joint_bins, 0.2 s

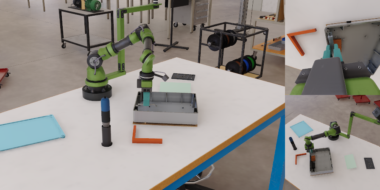R joints -44 59 -81 96 31 94 61, 438 -44 109, -1 -1 -100, -70 72 0, 13. Camera 1523 -1155 803, -65 65 -39, 71 71 0

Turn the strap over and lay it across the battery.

122 136 129 119 134 134 149 28
